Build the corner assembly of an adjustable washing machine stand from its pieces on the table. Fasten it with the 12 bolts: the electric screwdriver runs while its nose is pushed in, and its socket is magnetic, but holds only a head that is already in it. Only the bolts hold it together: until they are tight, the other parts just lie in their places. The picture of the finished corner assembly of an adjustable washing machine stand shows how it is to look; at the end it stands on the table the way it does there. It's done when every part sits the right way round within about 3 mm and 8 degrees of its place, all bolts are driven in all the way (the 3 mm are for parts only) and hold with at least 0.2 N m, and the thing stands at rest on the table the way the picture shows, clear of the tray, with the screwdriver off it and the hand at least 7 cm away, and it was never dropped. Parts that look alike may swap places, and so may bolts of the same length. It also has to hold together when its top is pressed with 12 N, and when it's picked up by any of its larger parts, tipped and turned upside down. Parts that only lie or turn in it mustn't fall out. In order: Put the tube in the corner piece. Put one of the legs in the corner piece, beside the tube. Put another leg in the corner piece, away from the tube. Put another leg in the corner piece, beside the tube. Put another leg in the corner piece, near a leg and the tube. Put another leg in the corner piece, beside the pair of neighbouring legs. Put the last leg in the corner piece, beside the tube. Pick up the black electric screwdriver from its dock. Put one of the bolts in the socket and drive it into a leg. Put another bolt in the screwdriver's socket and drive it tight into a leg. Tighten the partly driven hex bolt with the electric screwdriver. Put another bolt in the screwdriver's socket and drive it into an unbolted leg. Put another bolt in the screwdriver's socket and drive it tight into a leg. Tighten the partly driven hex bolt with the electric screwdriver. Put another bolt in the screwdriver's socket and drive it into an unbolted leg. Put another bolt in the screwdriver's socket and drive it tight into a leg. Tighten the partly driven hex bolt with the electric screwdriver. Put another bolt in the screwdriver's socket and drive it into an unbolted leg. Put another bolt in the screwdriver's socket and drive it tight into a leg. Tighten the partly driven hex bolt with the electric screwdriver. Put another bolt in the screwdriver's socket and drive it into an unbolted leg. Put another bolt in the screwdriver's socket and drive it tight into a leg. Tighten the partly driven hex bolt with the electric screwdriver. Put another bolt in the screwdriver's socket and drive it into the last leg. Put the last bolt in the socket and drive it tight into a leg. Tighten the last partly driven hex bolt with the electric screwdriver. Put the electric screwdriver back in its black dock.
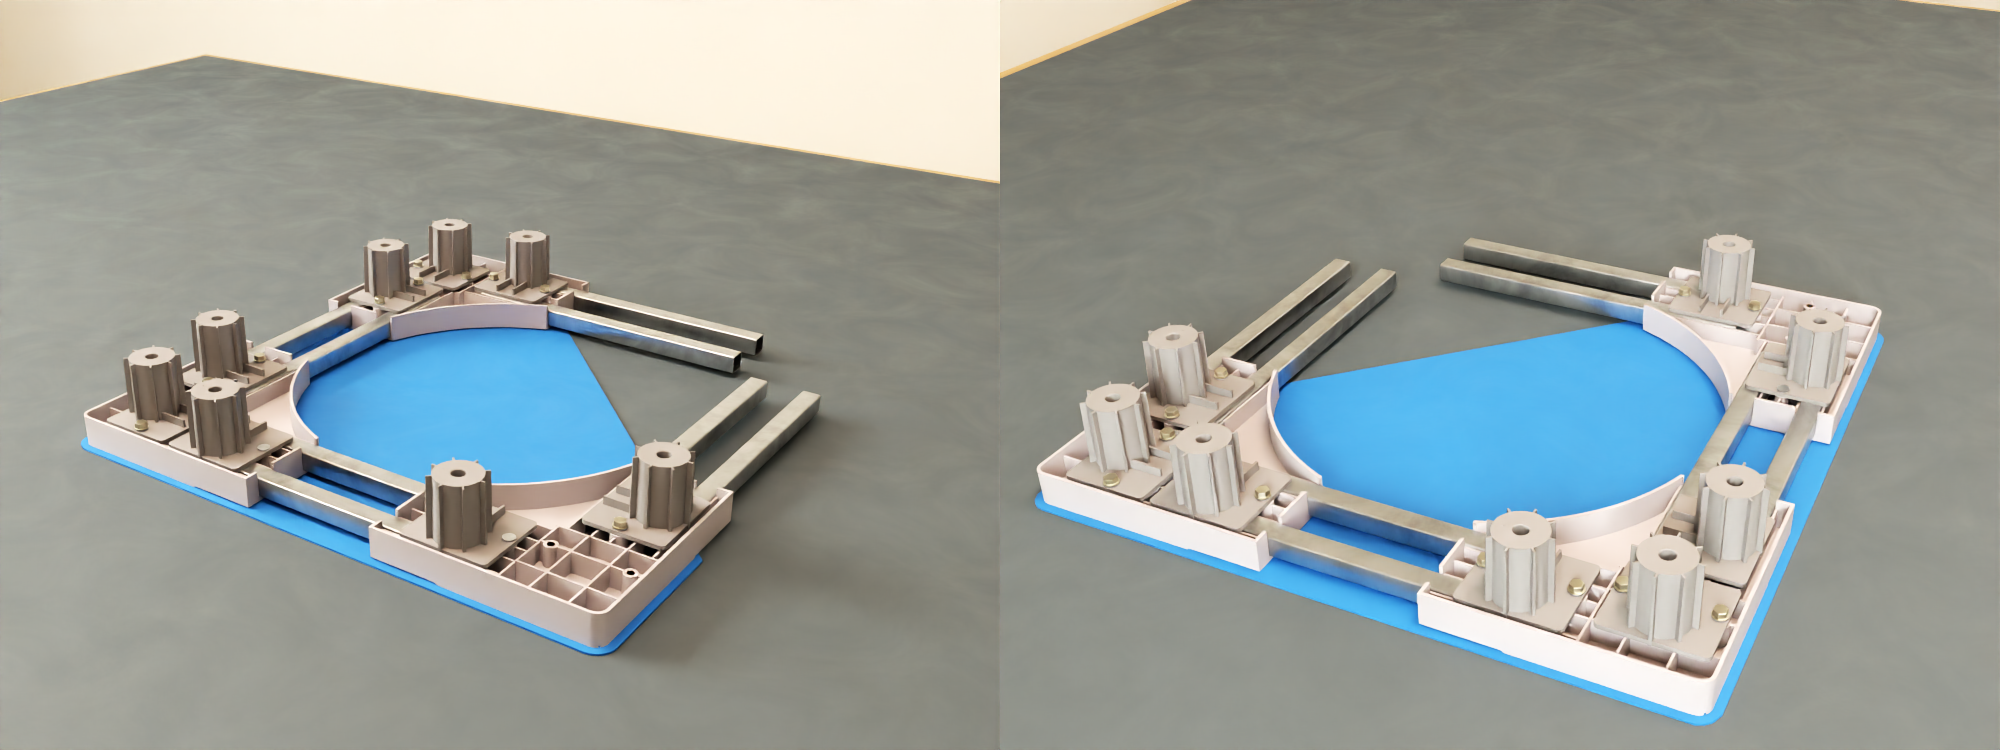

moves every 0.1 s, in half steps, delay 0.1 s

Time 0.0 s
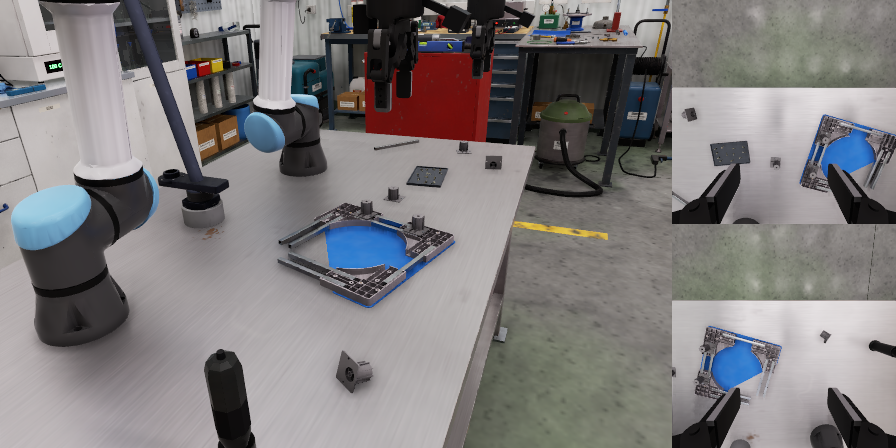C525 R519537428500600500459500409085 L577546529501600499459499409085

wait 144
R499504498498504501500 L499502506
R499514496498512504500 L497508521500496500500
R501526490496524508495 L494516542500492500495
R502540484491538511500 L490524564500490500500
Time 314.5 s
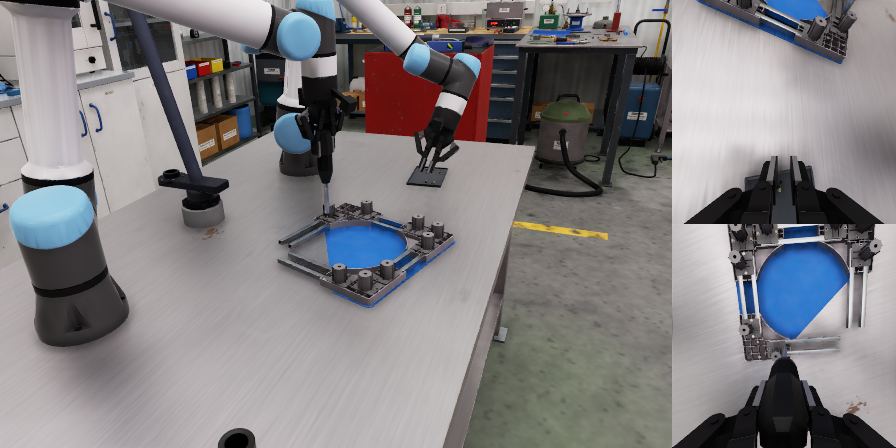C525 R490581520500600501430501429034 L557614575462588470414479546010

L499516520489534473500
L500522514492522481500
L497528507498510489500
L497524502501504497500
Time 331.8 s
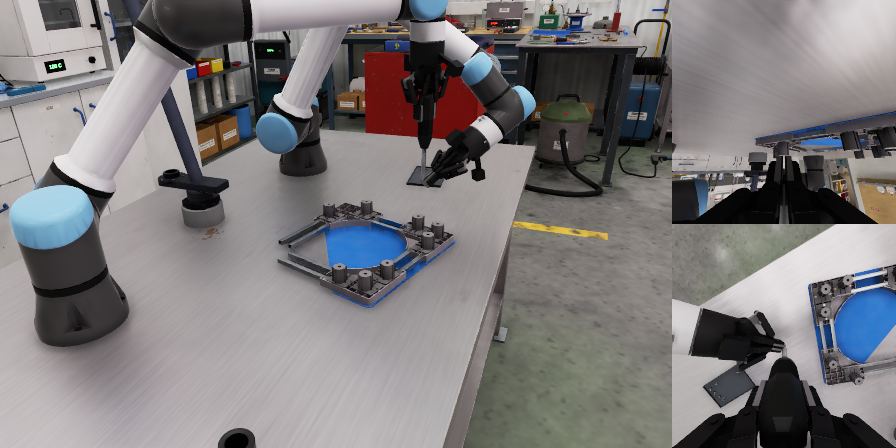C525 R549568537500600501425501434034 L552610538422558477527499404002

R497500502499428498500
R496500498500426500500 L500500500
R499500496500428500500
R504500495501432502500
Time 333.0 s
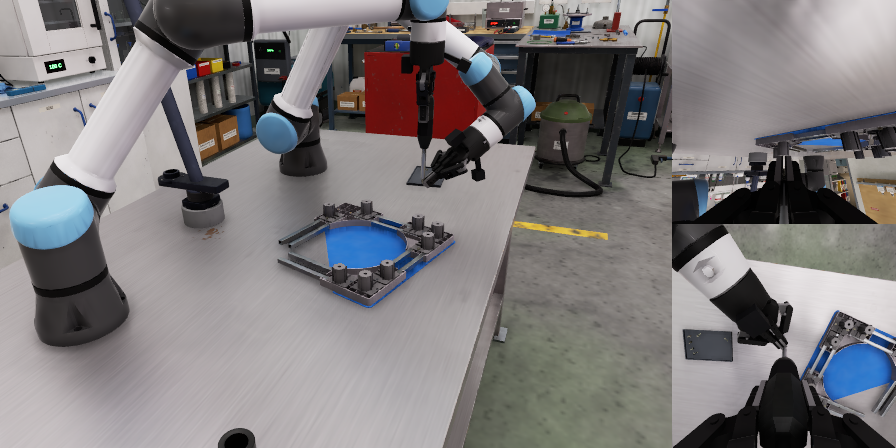C525 R549569537499600502465501406034 L552610538422558477527499404002

R498500504499578498500
R498500501500578500500
R499500498502578499500
R502500499500574500500
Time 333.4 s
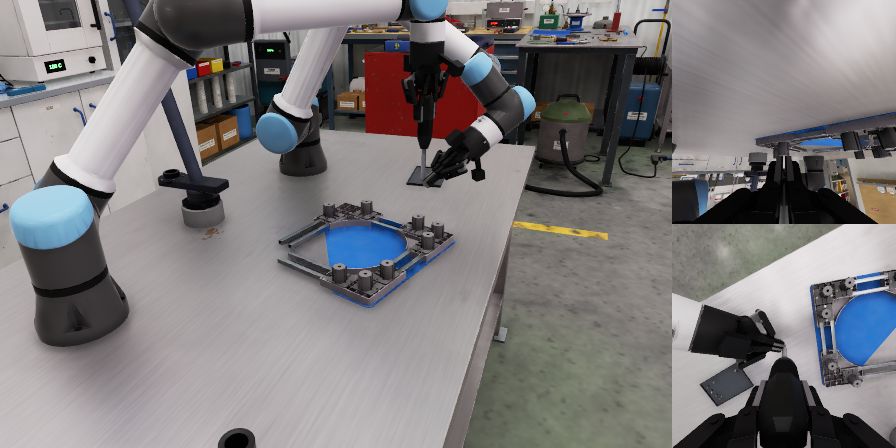C525 R549569537500600501418501442034 L552610538422558478527499404002

R502498499500550500500
hold
hold
hold
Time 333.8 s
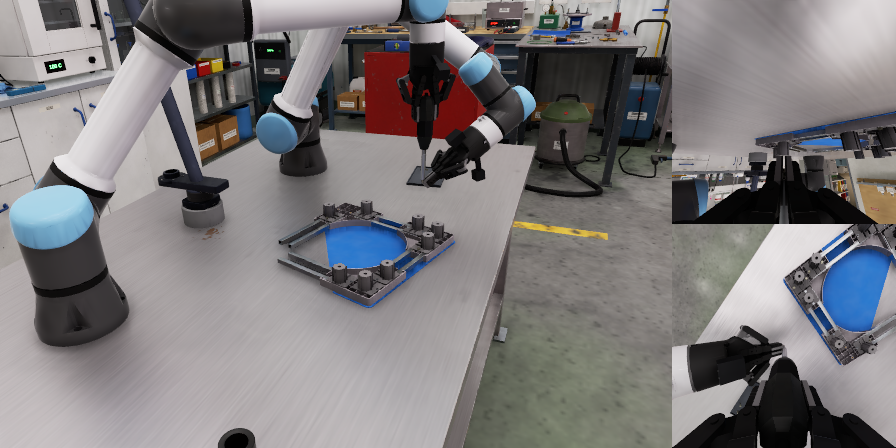C525 R549569537501600501403501476034 L552610538422558477527499404002

hold
R500496500
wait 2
R500496500
R500496500500482500500
R500496500500446500500
R499496498500422500500
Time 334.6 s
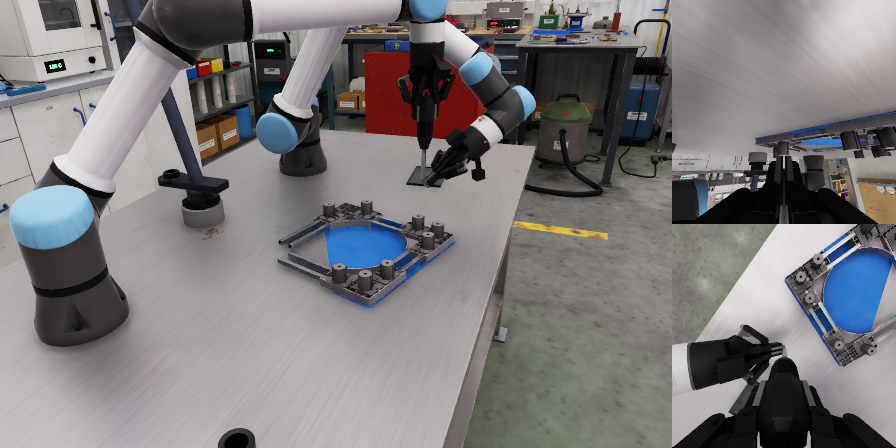C525 R549569537501600501404501471034 L552610538422558477527499404002

R499496498500414500500
R499496498500414500500
R500496500499414498500
R500496500499434498500
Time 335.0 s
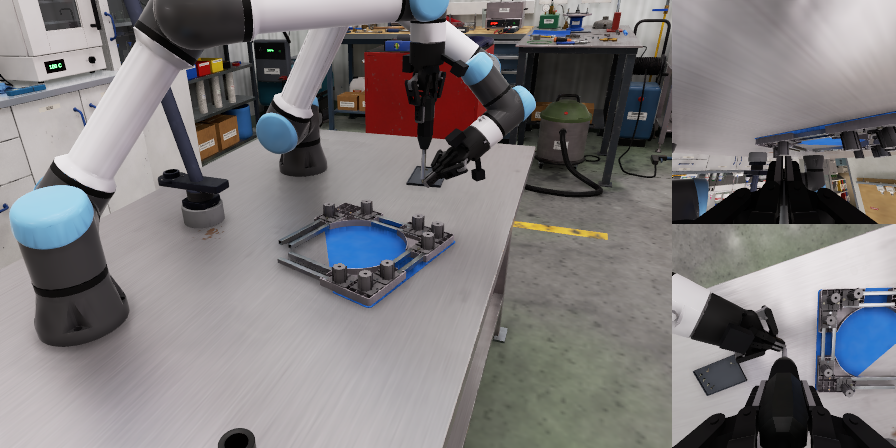C525 R549569537500600502446501416034 L552610538422558477527499404002

R500496500498468501500
hold
hold
R500496500499500498500
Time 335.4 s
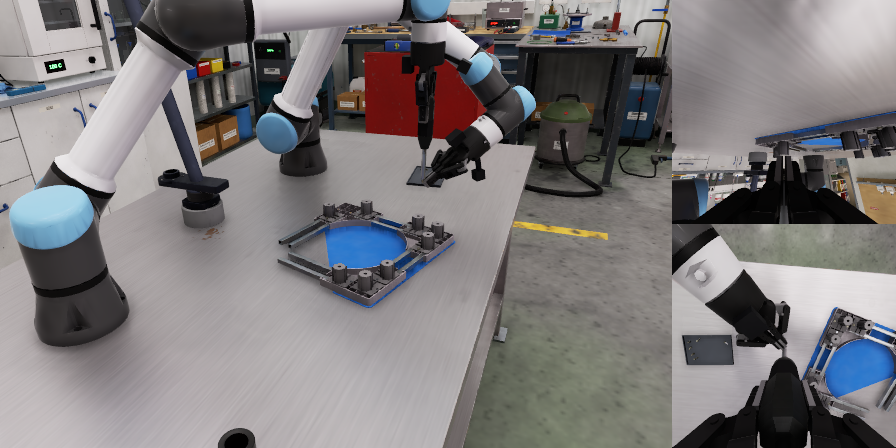C525 R549569537499600501466501406034 L552610538422558477527499404002

hold
hold
R500498500500500500500
hold
R500500500
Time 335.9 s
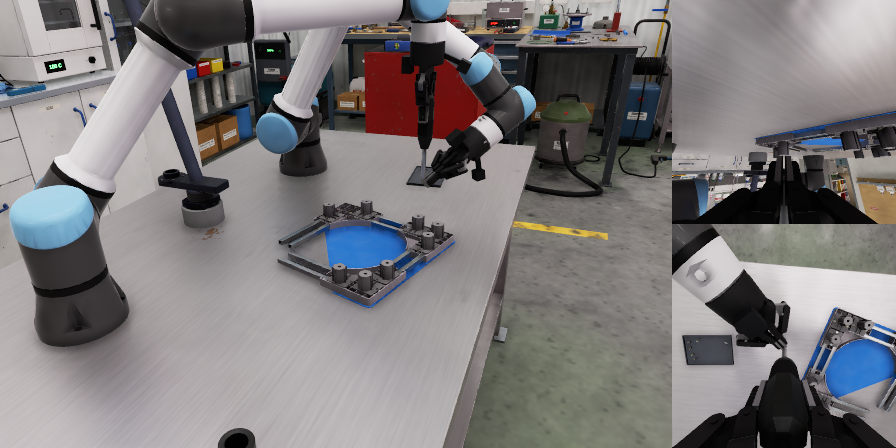C525 R549569537499600501466501406034 L552610538422558477527499404002

hold
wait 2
R500498500 L500500500500500500509
R500496500
hold
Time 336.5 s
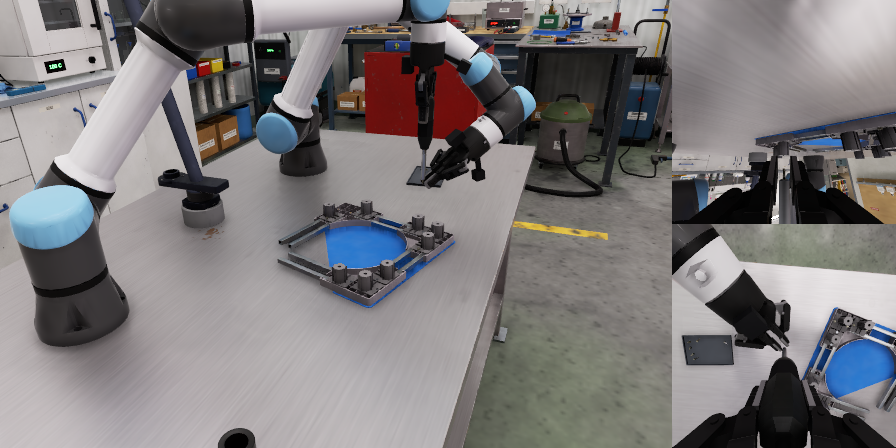C525 R549569537500600501466501406034 L552610538422558477527499404016

hold
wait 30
R497488499 L508494502
R493474500500502500500 L521484506
R473476499500508500500 L530480516495504496500
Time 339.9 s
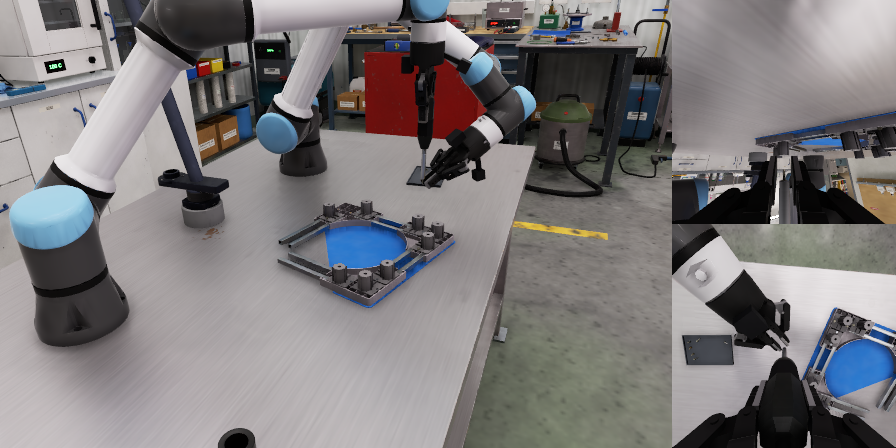C525 R548567537500600501466501406034 L554609538422558477527499404015

R443492494500516500500 L530480531486510490503
R418504492500520500500 L522488541477516479503
R404508489500524500500 L512502550467524472495
R400512487500524500500 L503510555463530467500
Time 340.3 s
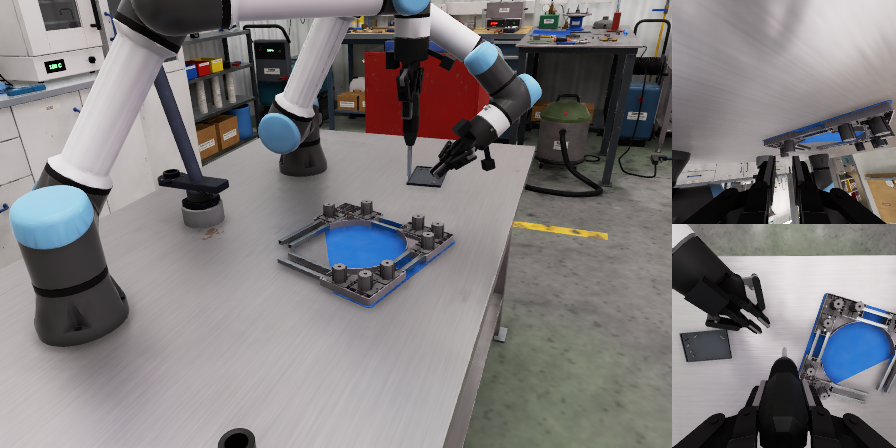C525 R537566536500600501457501410034 L559606544425562477520488403018

R401514484500522500500 L501510555465530466497
R401512482498522501500 L501508555467532464500
R402510479498522501500 L502510557468534463500
R410512481500520500500 L500510558470536465500
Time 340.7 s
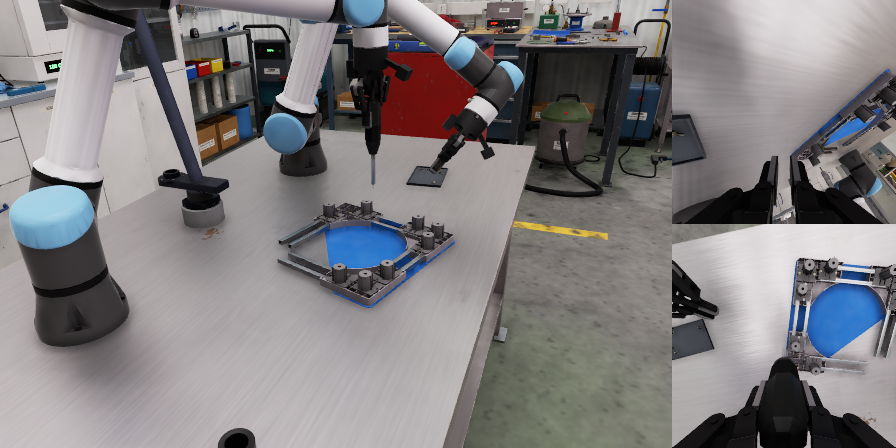C525 R515570532501600501441501419034 L559608556437573474491460409012

R422516484500518500500 L499508556471536464500
R443524487499512503500 L498508559473538463500
R469530489499506503500 L498508559476538463503
R487534494 L500508558478540464500
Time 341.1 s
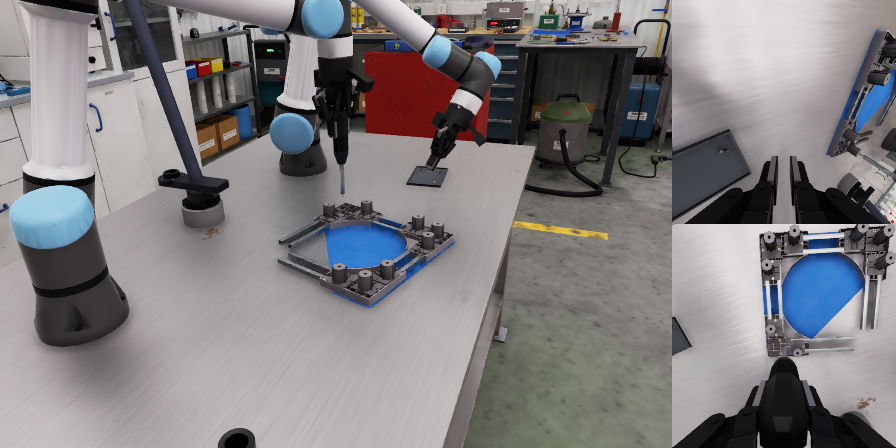C525 R498574528501600501431502427034 L559610569451583472455448427012

R494532499500502500500 L500510558479542461495
R498522501 L499510556480540463500
L499510556483542463500
L501510555487542463500
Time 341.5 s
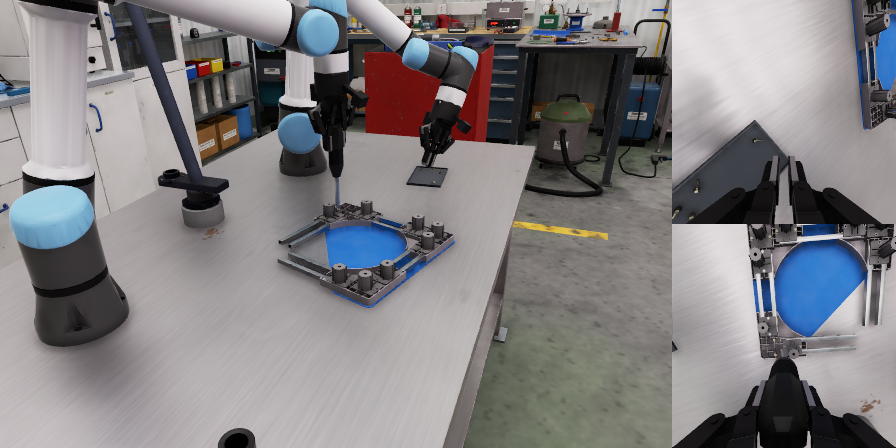C525 R496581528500600501430501429034 L559612582467589470422456455009

L501510555486542461500
L499508553489544462500
L501508555492544462500
L501512552494540466500
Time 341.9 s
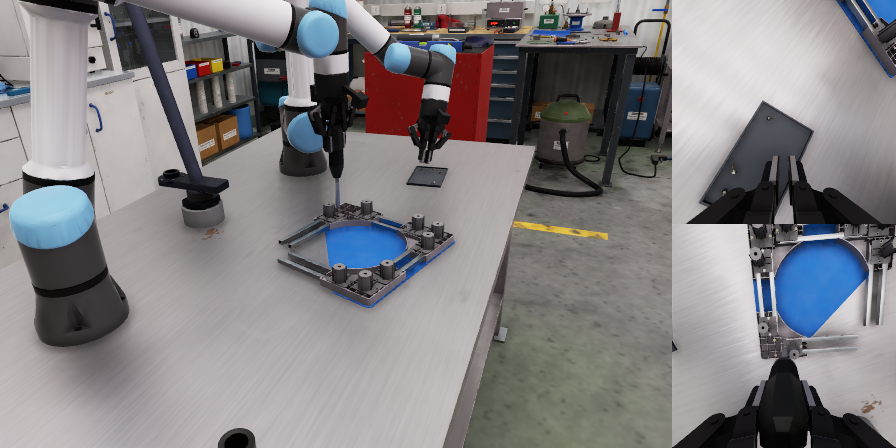C525 R496581528500600501430501429034 L559614594483593469403478488009

L501520545494534470500
L500526529498522479500
L499530513501510490500
L499524503
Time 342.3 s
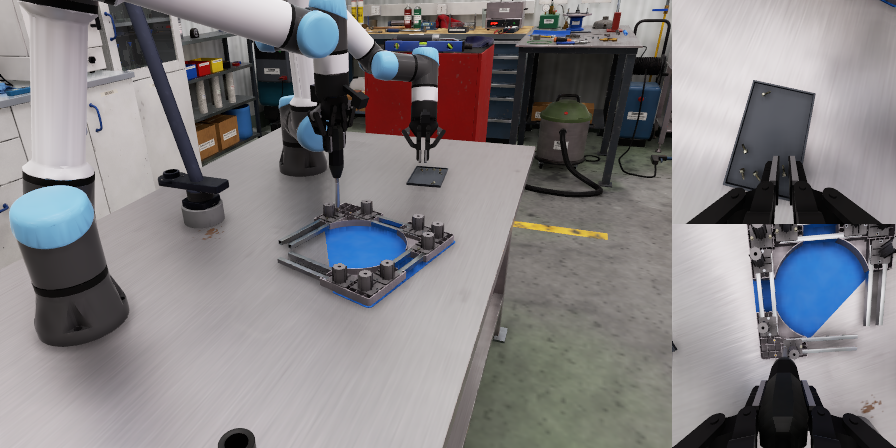C525 R496581528500600501430501429034 L559618604496594467401500513009

hold
hold
hold
hold
hold
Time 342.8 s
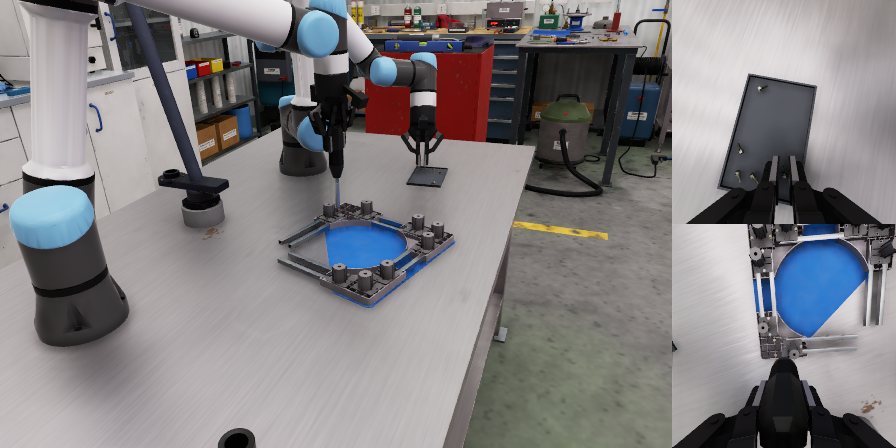C525 R496581528500600501430501429034 L559621604497595468401501514009

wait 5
R500500500
R500502500
R499504498
R499504498
R500502500
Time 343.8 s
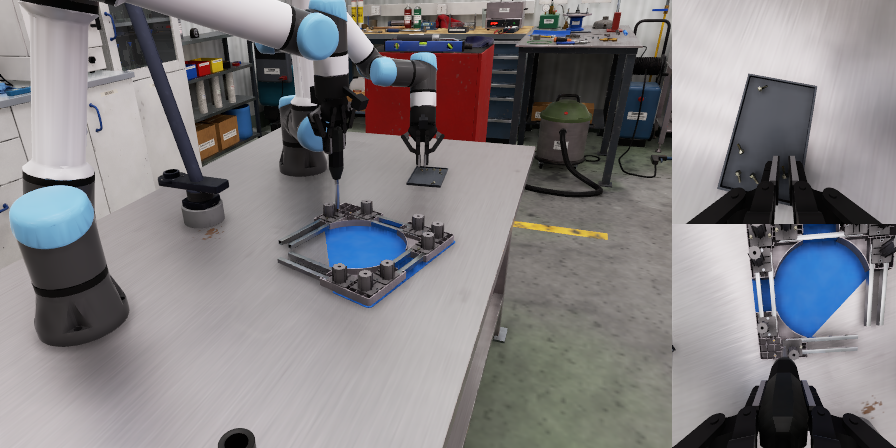C525 R496582528500600501430501429034 L559621604497595468401501514009

R501502502
hold
R500500500
R500500500
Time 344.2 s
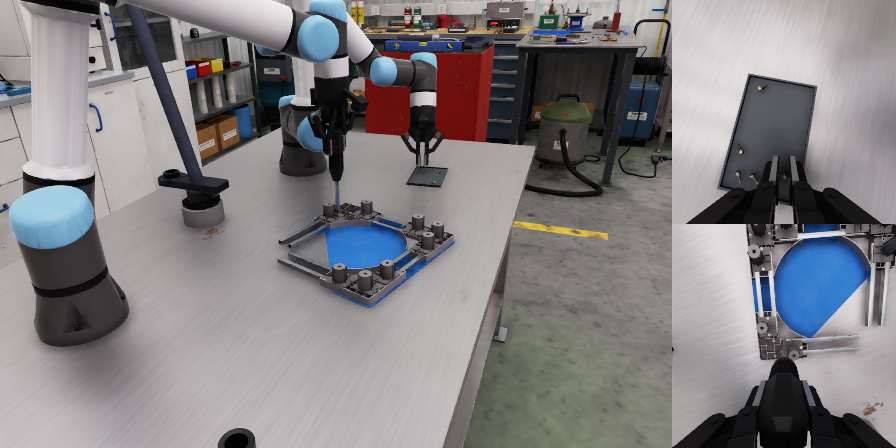C525 R496583528500600501430501429034 L559621604497595468401501514009

hold
R502500499
R502500499
R500500500
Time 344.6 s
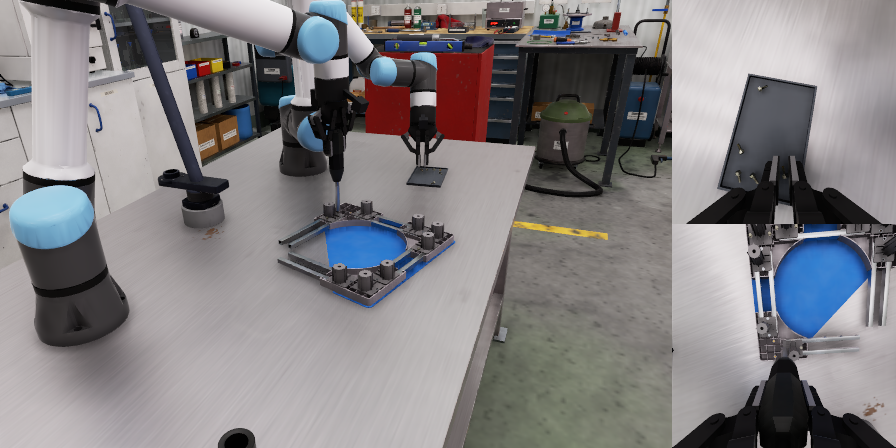C525 R496584528500600501430501429034 L559621604497595468401501514009

R500500500
R500502500
R500502500
R500502500
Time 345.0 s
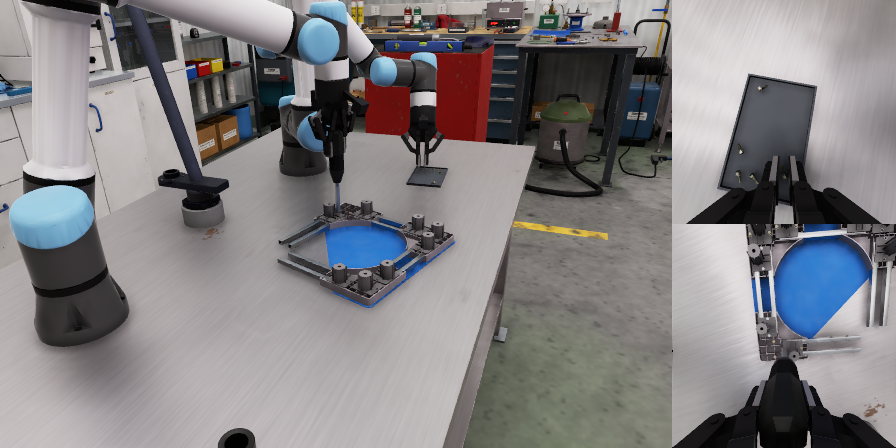C525 R496584528500600501430501429034 L559621604497595468401501514009

R500498500
hold
hold
hold
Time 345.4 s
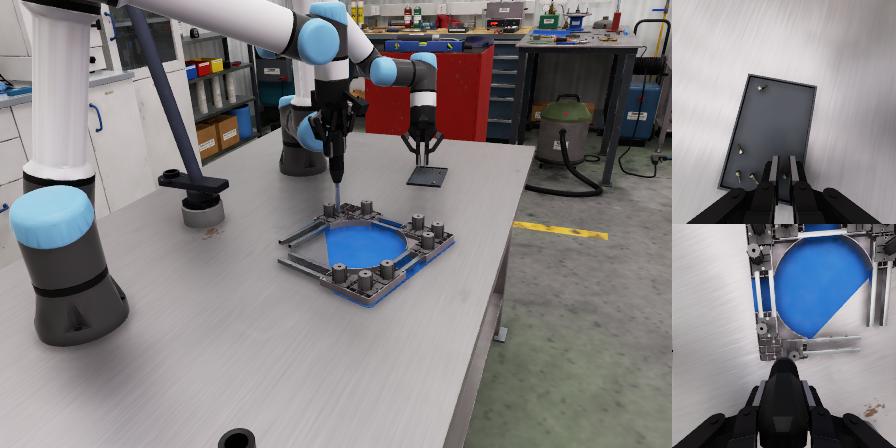C525 R496584528500600501430501429034 L559621604497595468401501514009

hold
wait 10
R500496500
hold
R500498500
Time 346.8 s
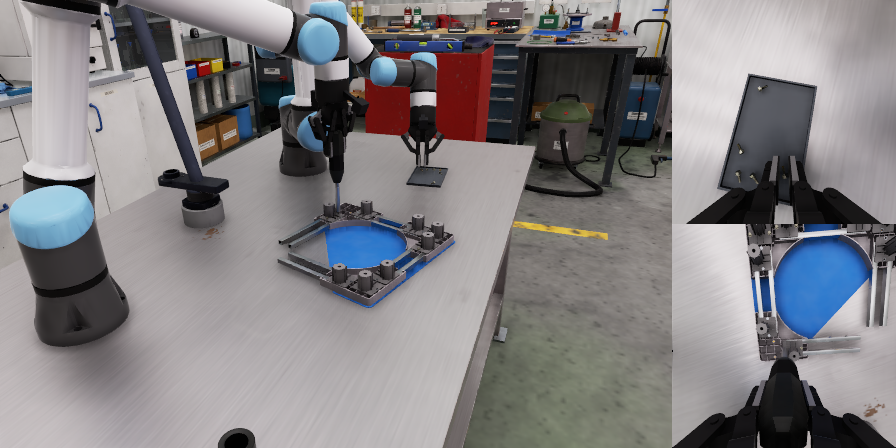C525 R496584528500600501430501429034 L559621604497595468401501514009

R500500500
R500502500
R500502500
hold
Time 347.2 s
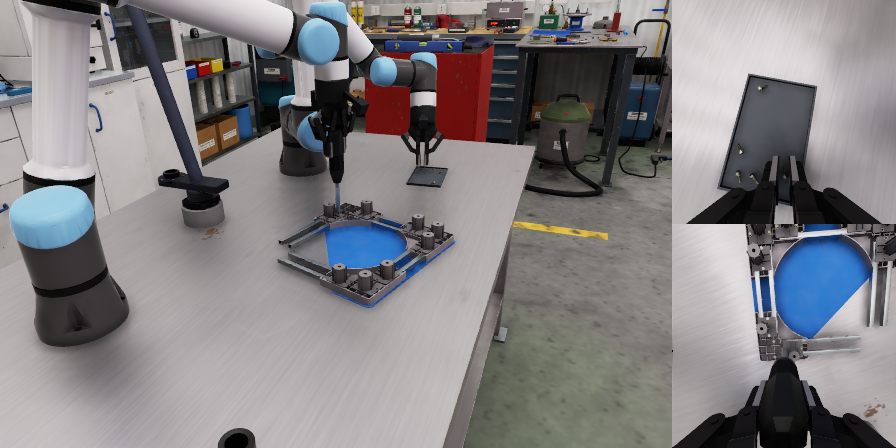C525 R496584528500600501430501429034 L559621604497595468401501514009

hold
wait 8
R500504500
hold
R500506500
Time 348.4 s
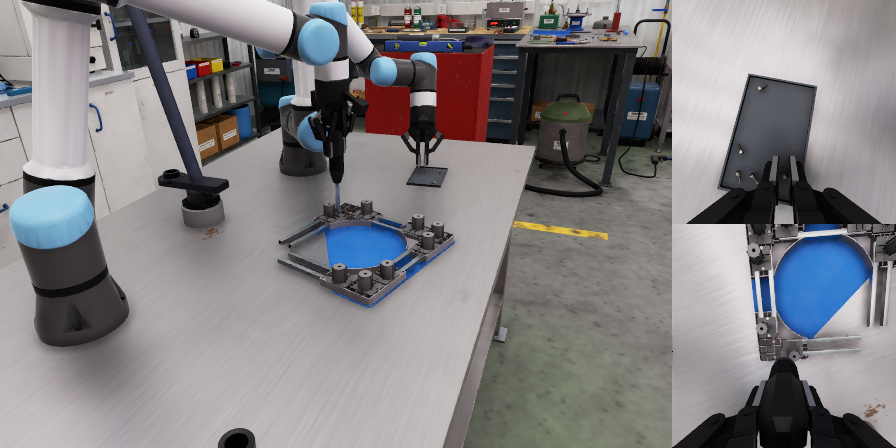C525 R496585528500600501430501429034 L559621604497595468401501514009

R500508500
R500510500
hold
R497508499
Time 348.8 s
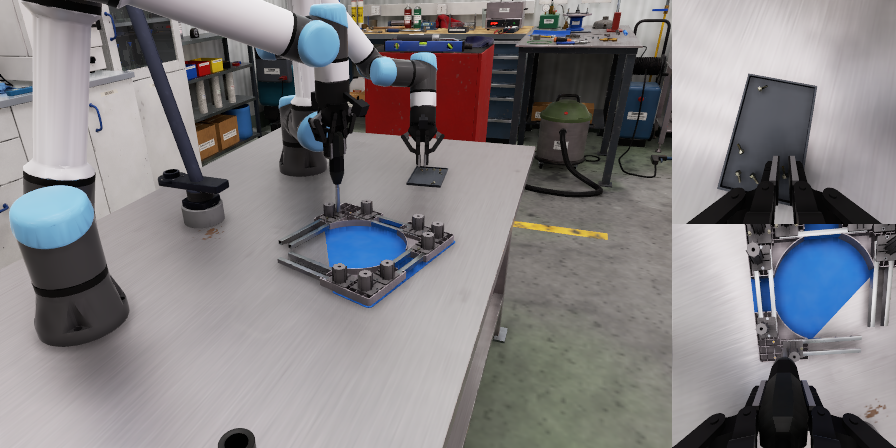C525 R496585528500600501430501429034 L559621604497595468401501514009

hold
hold
hold
hold
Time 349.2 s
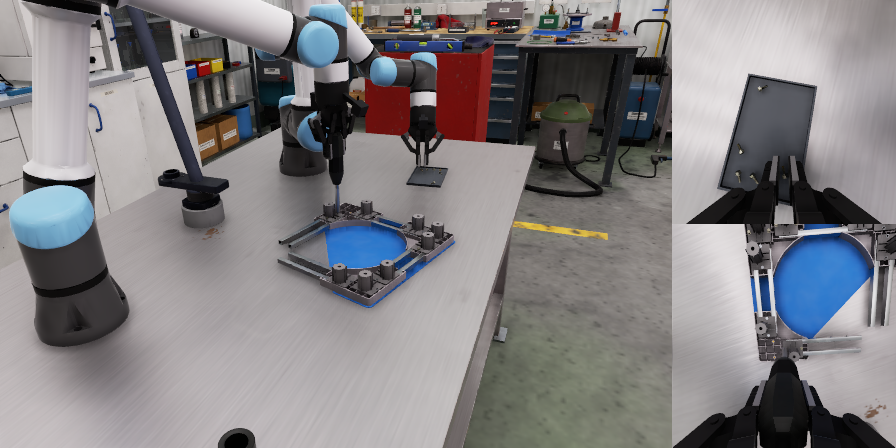C525 R496585528500600501430501429034 L559621604497595468401501514009

R500508500
hold
hold
hold
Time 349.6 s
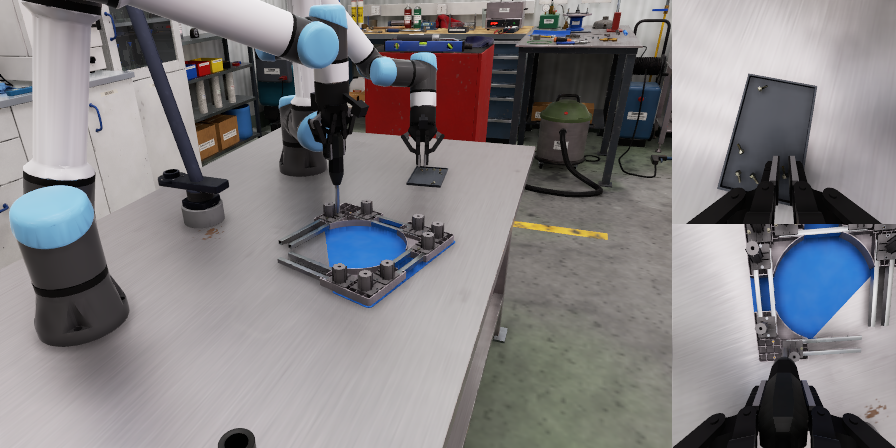C525 R496586528500600501430501429034 L559621604497595468401501514009

hold
hold
hold
hold
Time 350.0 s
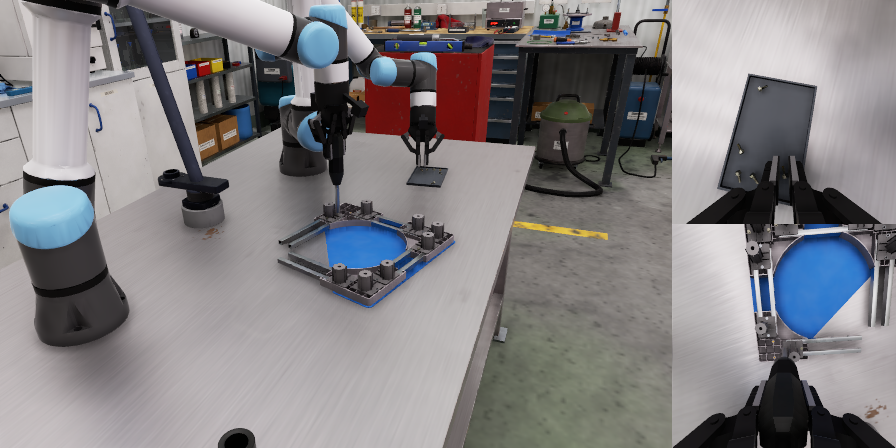C525 R496586528500600501430501429034 L559621604497595468401501514009

hold
hold
R500508500
hold
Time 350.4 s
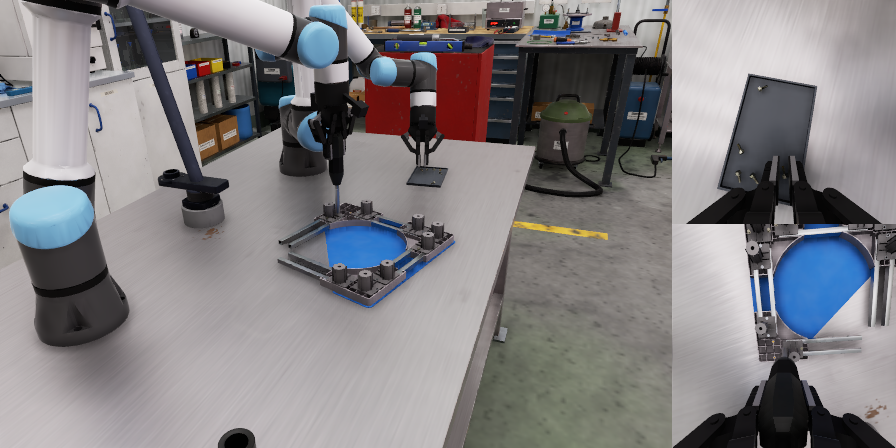C525 R496586528500600501430501429034 L559621604497595468401501514009

hold
hold
hold
hold
